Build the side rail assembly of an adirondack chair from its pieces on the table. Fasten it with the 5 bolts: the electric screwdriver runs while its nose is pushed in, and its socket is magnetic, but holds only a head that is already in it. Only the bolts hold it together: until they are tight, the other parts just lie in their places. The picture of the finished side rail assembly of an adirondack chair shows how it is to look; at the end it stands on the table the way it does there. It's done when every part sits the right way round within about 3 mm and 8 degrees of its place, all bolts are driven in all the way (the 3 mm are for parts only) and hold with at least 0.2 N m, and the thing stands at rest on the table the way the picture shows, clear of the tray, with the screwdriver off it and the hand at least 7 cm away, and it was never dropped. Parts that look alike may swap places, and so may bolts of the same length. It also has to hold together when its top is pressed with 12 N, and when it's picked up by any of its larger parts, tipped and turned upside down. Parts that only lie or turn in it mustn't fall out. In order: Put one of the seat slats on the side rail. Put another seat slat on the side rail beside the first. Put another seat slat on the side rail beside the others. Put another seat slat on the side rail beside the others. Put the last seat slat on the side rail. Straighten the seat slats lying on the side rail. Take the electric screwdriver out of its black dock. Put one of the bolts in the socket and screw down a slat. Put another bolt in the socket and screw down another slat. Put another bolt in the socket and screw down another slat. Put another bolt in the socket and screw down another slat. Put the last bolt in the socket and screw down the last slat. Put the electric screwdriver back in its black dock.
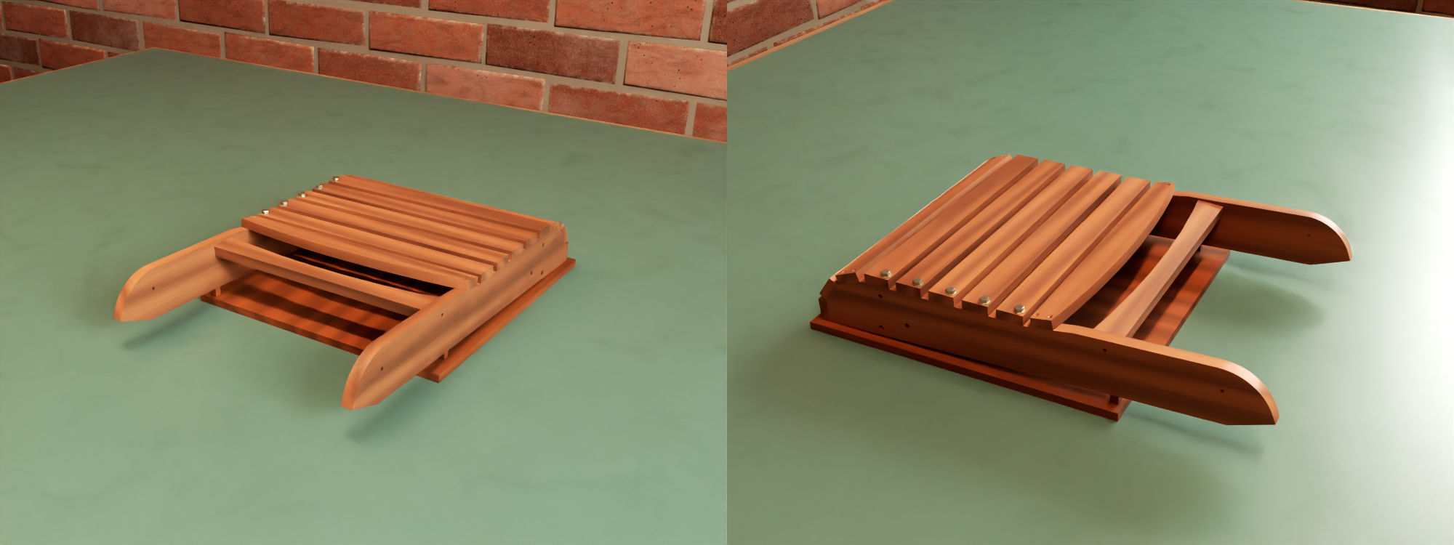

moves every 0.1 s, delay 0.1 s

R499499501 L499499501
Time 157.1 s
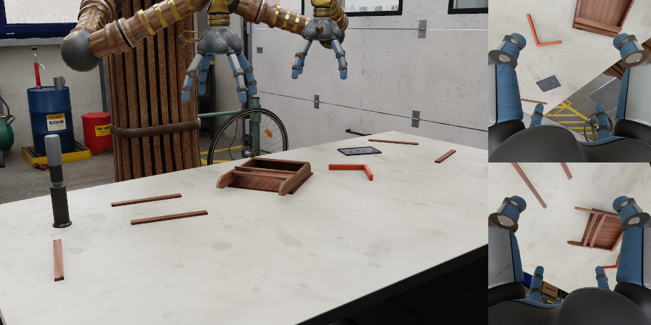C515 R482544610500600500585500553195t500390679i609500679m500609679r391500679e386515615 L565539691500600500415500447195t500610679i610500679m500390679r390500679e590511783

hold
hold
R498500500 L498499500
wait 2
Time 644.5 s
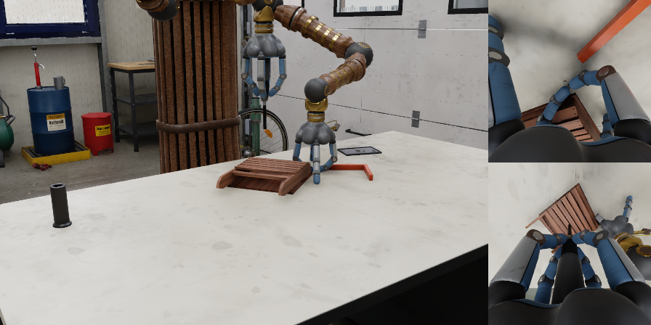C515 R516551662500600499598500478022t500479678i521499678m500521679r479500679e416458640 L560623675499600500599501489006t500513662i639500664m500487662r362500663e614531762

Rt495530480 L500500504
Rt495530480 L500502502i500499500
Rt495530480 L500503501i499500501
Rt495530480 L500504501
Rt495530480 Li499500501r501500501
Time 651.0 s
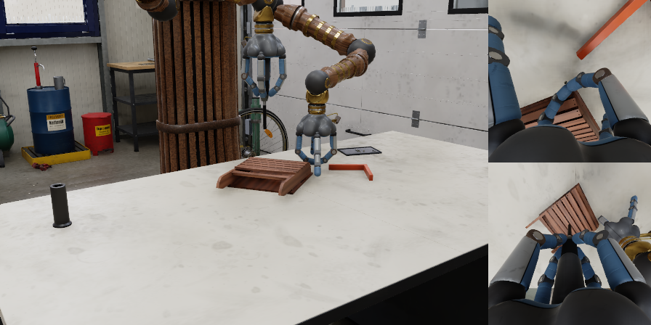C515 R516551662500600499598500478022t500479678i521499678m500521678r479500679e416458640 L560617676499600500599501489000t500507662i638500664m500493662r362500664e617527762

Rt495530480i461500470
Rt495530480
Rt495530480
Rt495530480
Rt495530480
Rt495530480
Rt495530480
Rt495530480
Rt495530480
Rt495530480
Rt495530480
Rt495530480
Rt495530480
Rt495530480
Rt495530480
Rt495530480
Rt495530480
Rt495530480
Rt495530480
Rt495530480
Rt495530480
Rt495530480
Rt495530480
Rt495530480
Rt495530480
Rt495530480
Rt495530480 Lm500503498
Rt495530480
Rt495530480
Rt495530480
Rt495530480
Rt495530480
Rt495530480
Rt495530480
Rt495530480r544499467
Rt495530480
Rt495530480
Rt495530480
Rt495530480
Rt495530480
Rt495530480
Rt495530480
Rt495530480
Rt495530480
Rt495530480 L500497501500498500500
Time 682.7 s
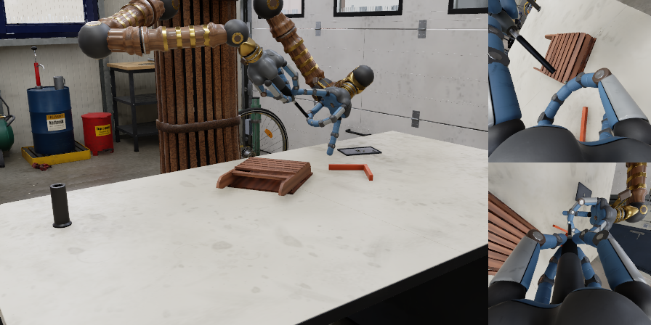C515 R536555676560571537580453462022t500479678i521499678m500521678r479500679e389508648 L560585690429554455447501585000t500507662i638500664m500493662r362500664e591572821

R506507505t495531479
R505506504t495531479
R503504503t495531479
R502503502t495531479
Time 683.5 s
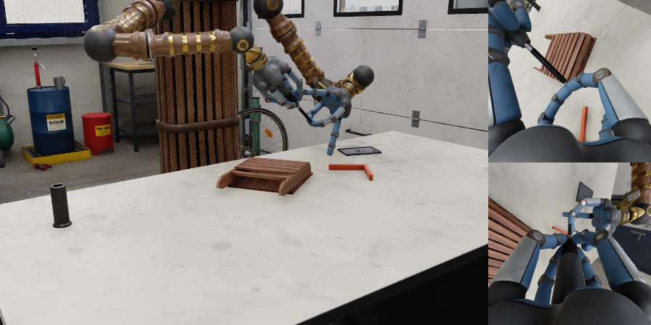C515 R540560678560571537580453462022t500479678i521499678m500521678r479500679e393511647 L560585690429554455447501585000t500507662i638500664m500493662r362500664e591572821

R500500502t495530479
R501500502t495530480m498458468
R501501503t495530479
Rt495531479
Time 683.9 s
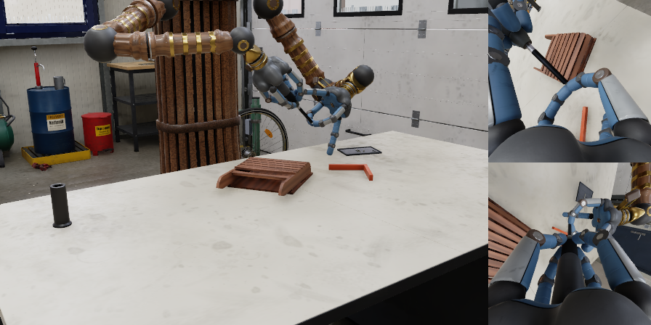C515 R540560678560571537580453462022t500479678i521499678m500521678r479500679e394511647 L560585690429554455447501585000t500507662i638500664m499493662r362500664e591572821

R500500502t495531479r544499467
R500500502t495530480 Lm502504497
R500500502t495530480
Rt495530480
Rt495530479
Rt495531479
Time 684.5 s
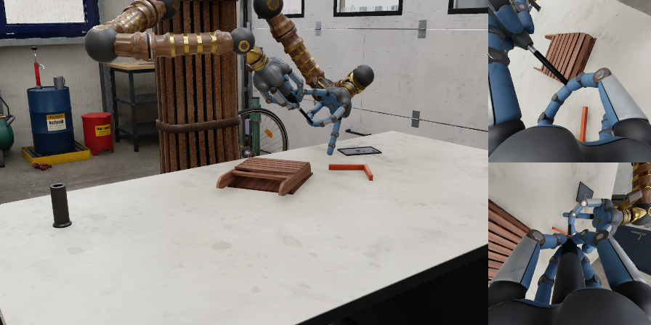C515 R540561679560571537580453462022t500479678i521499678m500521678r479500679e394511647 L560585690429554455447501585000t500507662i638500664m500492662r362500664e591572821

Rt495531479
Rt495530480
Rt495530480
Rt495530480
Rt495530479
Rt495530479
Rt495531479
Rt495530480
Rt495530480
Rt495530480
Rt495530480
Rt495530480
Rt495530480
Rt495530480
Rt495530480
Rt495530480
Rt495530480
Rt495530480
Rt495530480
Rt495530480
Rt495530480
Rt495530480
Rt495530480
Rt495530480
Rt495530480
Rt495530480
Rt495530480
Rt495530480
Rt495530480
Rt495530480 Lm502503497
Rt495530480
Rt495530480
Rt495530480 Lm502504498
Rt495530480
Rt495530480
Rt495530480
R500500502t495530480 L499500500
Rt495530480
Rt495530480
Rt495530480
Rt495530480
Rt495530480
Rt495530480
Rt495530480
Rt495530480
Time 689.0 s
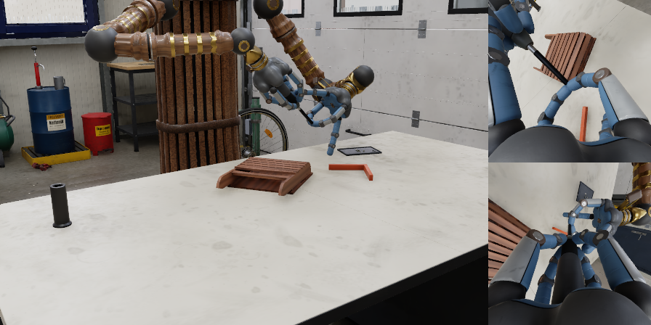C515 R540561679560571537580453462022t500479678i521499678m500521678r479500679e394511647 L560585690429554455447501585000t500507662i638500664m500493662r362500664e591572821

Rt495530480
Rt495530480
Rt495530480
Rt495530480
Rt495530480 Lm502502498
Rt495530480 Lt500499499m500501499
Rt495530480 Lt500501500m500499500
Rt495530480 Lt500502500m500498500
Rt495530480 Lt500503500m500497500
Rt495530480 Lt500503500m500497500
Rt495530480 L499499501t500505500m500496500
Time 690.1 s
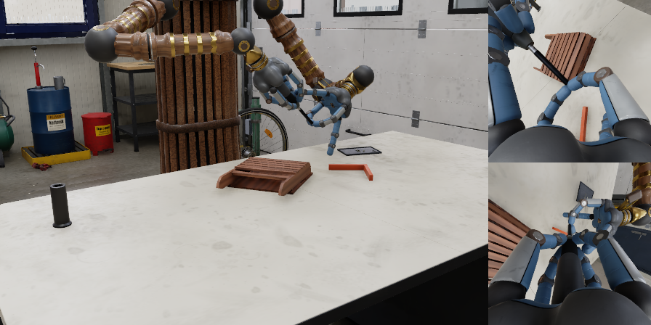C515 R540561679560571537580453462022t500479678i521499678m500521678r479500679e394511647 L560585690429554455447501585000t500509662i638500664m500491662r362500664e591572821

Rt495530480 Lt500505501
Rt495530480r544500466
R500499501t495530480 Li501500499r499500499
Rt495530480 Lt500500501i504500496m500499501r496500496
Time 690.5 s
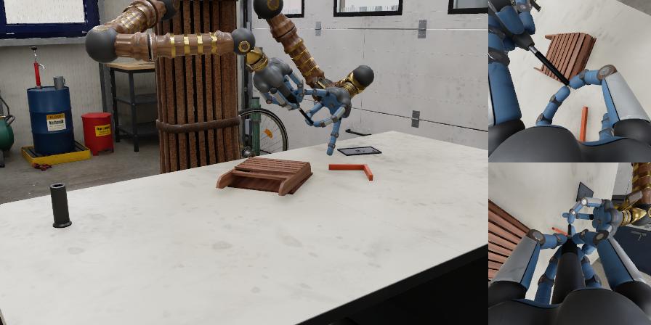C515 R541561679560571537580453462022t500479678i521499678m500521678r479500679e394511647 L560585690429554455447501585007t500514662i638500664m500487662r362500664e591572821

Rt495530480 Lt500499500i506500495r494500495
Rt495530480 Li506500495r494500495
Rt495530480
R499498501t495530480 Li502500498
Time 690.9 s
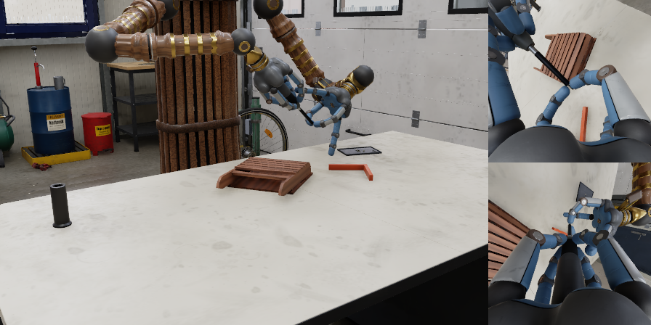C515 R541561679560571537580453462022t500479678i521499678m500521678r479500679e394511647 L560585690429554455447501585007t500514663i644500659m500487663r356500659e591572821

R496495499t495530480 L501501502r499500499
R493492497t495530480 L502503503r499500499
R491489495t495530480 L504505505
R490488494t495530480e492492500 L506505506500501499500
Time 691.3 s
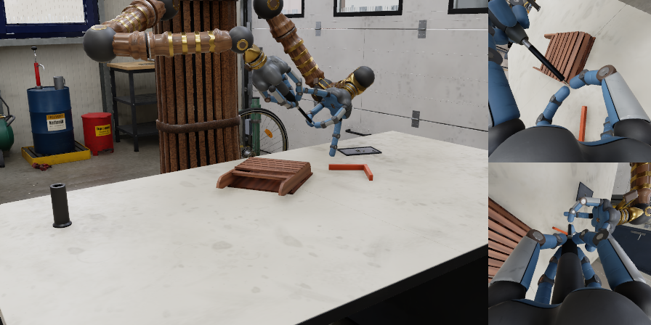C515 R539559678560571537580453462022t500479678i521499678m500521678r479500679e393511648 L560586691429554455447501585007t500514663i646500658m500487663r355500658e591572822

R489490492t495530480 L508497507499501497500
R485494490499500502500t495530480 L512490509499502495500
R476498487495500507500t495530480 L522490517500504492500
R468502485491499512500t495530480e493465494 L532493524500506488500
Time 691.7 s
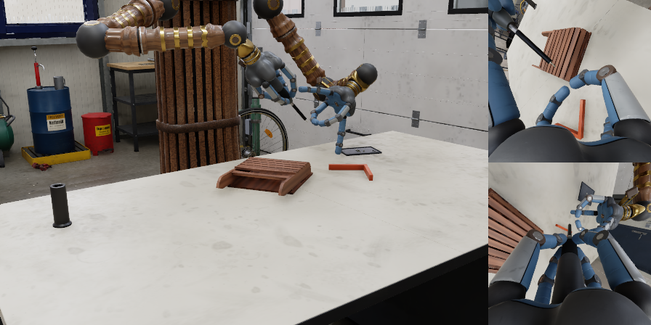C515 R534556674559572537580454462022t500479678i521499678m500521678r479500679e388508648 L565585693430557456449505586007t500514663i646500658m500487663r354500658e593571824

R464506483489498516500t495530480 L537494527499508486500e527477513
R464509483487498519500t495530480 L539495527499509484500
R466510483486498521500t495530480 L539497527500510483500
R466511483486498522500t495530480r545499466e522453490 L539499527501511482500e526472512
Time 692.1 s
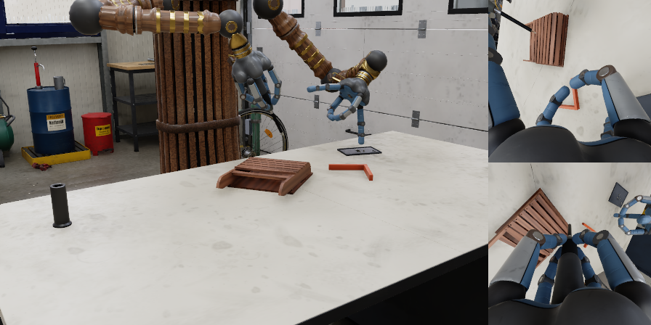C515 R516561666537590523591470471022t500479678i521499678m500521678r479500679e385491646 L583583706441572463463518591007t500514663i646500658m500487663r354500658e603562830

R465512482486498521500t495530480 L539499527501512482500
R465514482487497520500t495530480e522465494 L538499527502513482500
R470515485489498516500t495530480r544499466 L536499527503514482500
R477514488492499512500t495530480 L536501527503514482500e520470510
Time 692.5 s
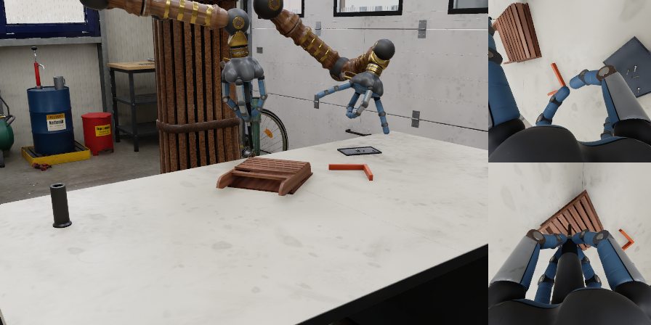C515 R502567659510599508597492477022t500479678i521499678m500521678r479500679e393473643 L600584716454584471484524596007t500514663i646500658m500487663r354500658e613550835

R486512493496499507500t495530480 L535503527504514482500
R493510497t495530480r545499466 L534506527505514483500
R497505500t495530480 L532513527505514484500
Rt495530480 L528520525506514485500
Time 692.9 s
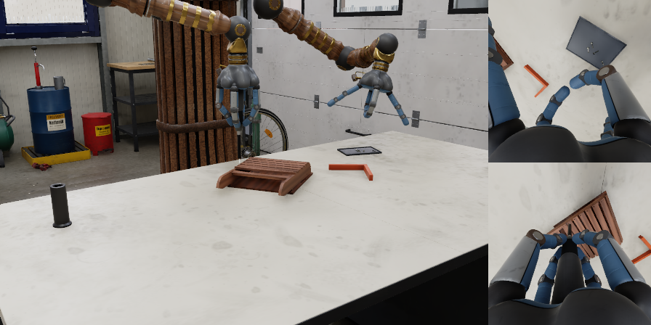C515 R495573655499600501598501478022t500479678i521499678m500521678r479500679e396471642 L617586728474595483512520597007t500514663i646500658m500487663r354500658e620538841

Rt495530480 L522530521506513487500e506488504
Rt495530480 L516539516506512488500
Rt495530480 L510542510506510489500
Rt495530480 L503540504505509492500
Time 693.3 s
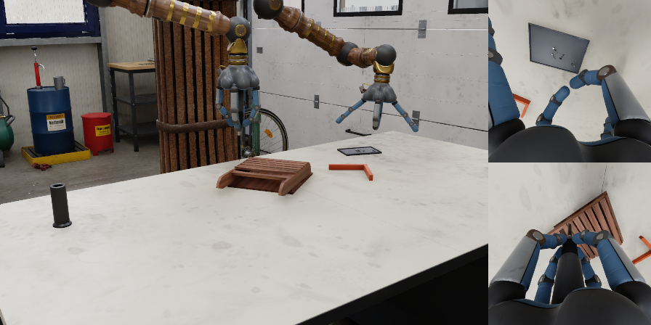C515 R495573655499600501598501478022t500479678i521499678m500521678r479500679e396472642 L629602738493600496537506593007t500514663i646500658m500487663r354500658e622534844

Rt495530480 L499531500503505495500
Rt495530480 L498520499501502497500
Rt495530480 L498509499
Rt495530480 L499501500500500499500
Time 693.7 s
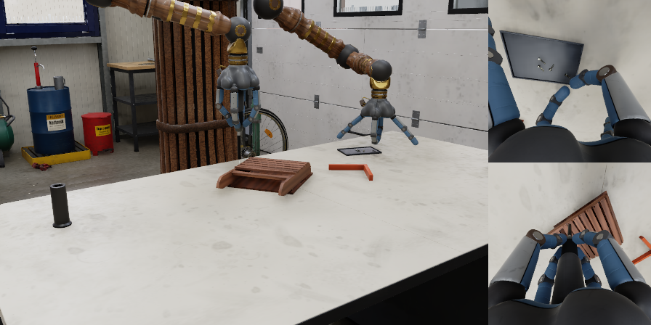C515 R495573655499600501598501478022t500479678i521499678m500521678r479500679e396471642 L630614738499600500544500590007t500514663i646500658m500487663r354500658e621537842

Rt495530480 L498499500
Rt495530480
Rt495530480
Rt495530480
Rt495530480
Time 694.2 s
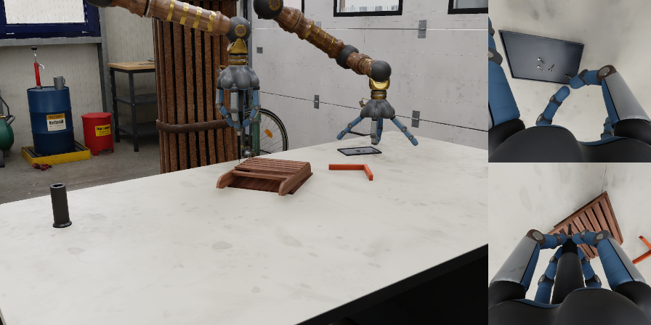C515 R495573655499600501598501478022t500479678i521499678m500521678r479500679e396471642 L630615738500600500544500590007t500514663i646500658m500487663r354500658e621537842

Rt495530480
Rt495530480
Rt495530480
Rt495530480
Rt495530480
Rt495530480
Rt495530480
Rt495530480
Rt495530480
Rt495530480
Rt495530480
Rt495530480
Rt495530480
Rt495530480
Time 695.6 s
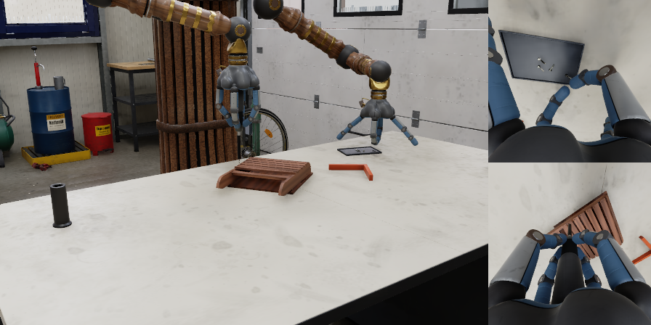C515 R495573655499600501598501478022t500479678i521499678m500521678r479500679e396471642 L630614738500600500543500590007t500514663i646500658m500487663r354500658e621537842

Rt495530480
Rt495530480
Rt495530480
Rt495530480
Rt495530480
Rt495530480
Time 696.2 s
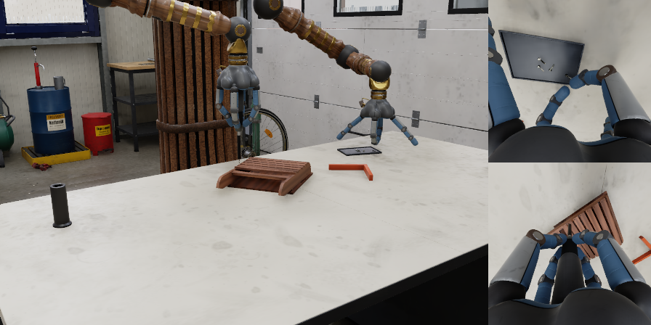C515 R495573655499600501598501478022t500479678i521499678m500521678r479500679e396471642 L630614738500600500543500590007t500514663i646500658m500487663r354500658e621537842

Rt495530480
Rt495530480
Rt495530480
Rt495530480
Rt495530480
Rt495530480
Rt495530480
Rt495530480
Rt495530480
Rt495530480
Rt495530480
Rt495530480r545499465
Rt495530480
Rt495530480
Rt495530480
Rt495530480
Rt495530480
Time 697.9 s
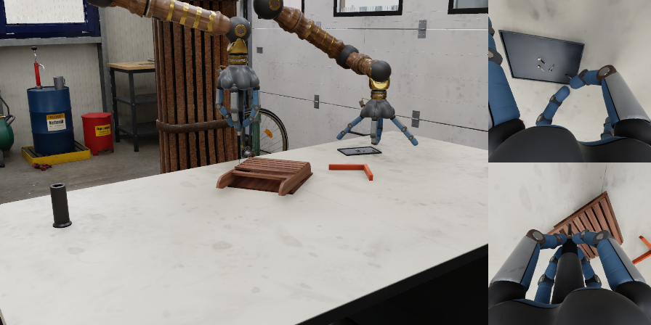C515 R495573655499600501598501478022t500479678i521499678m500521678r479500679e396471642 L630614738500600500543500590007t500514663i646500658m500487663r354500658e621537842

Rt495530480
Rt495530480
Rt495530480
Rt495530480
Rt495530480
Rt495530480
Rt495530480
Rt495530480
Rt495530480
Rt495530480
Rt495530480
Rt495530480
Rt495530480
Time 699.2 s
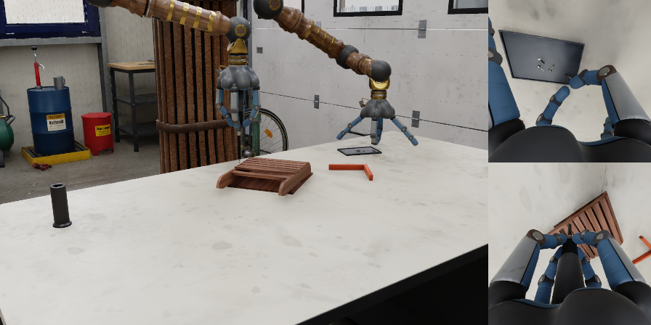C515 R495573655499600501598501478022t500479678i521499678m500521678r479500679e396471642 L630614738500600500543500590007t500514663i646500658m500487663r354500658e621537842

Rt495530480
Rt495530480
Rt495530480
Rt495530480
Rt495530480
Rt495530480
Rt495530480
Rt495530480
Rt495530480
Rt495530480
Rt495530480
Rt495530480
Rt495530480
Rt495530480
Rt495530480
Rt495530480
Rt495530480
Rt495530480
Rt495530480
Rt495530480
Rt495530480
Rt495530480
Rt495530480
Rt495530480
Rt495530480
Rt495530480
Rt495530480
Rt495530480
Rt495530480
Rt495530480
Rt495530480
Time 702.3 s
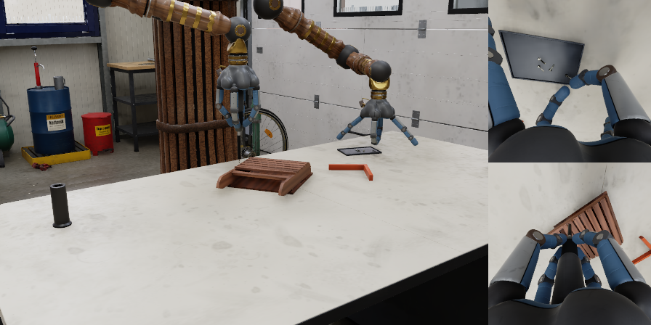C515 R495573655499600501598501478022t500479678i521499678m500521678r479500679e396471642 L630614738500600500543500590007t500514663i646500658m500487663r354500658e621537842

Rt495530480
Rt495530480
Rt495530480
Rt495530480
Rt495530480
Rt495530480
Rt495530480
Rt495530480
Rt495530480
Rt495530480
Rt495530480
Rt495530480
Rt495530480
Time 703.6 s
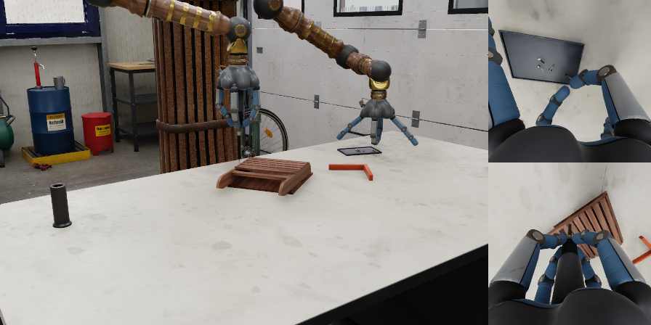C515 R495573655499600501598501478022t500479678i521499678m500521678r479500679e396471642 L630614738500600500543500590007t500514663i646500658m500487663r354500658e621537842

Rt495530480
Rt495530480
Rt495530480
Rt495530480
Rt495530480
Rt495530480
Rt495530480i461499470m499458468
Rt495530480
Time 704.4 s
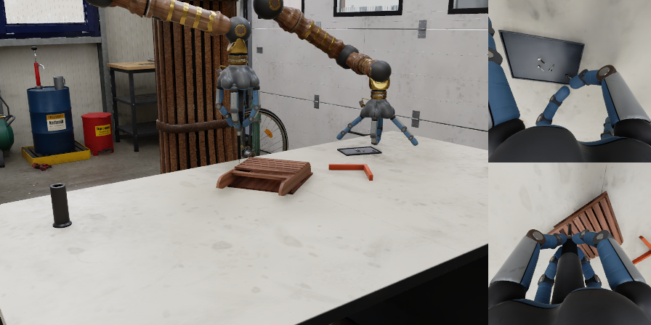C515 R495573655499600501598501478022t500479678i521499678m500521678r479500679e396471642 L630614738500600500543500590007t500514663i646500658m500487663r354500658e621537842

R498499500t495530480 L499501501
R498500499t495530480r545499464 L499506501
R498500498t495530480 L500511500500499500500
R498500498t495530480 L500516500
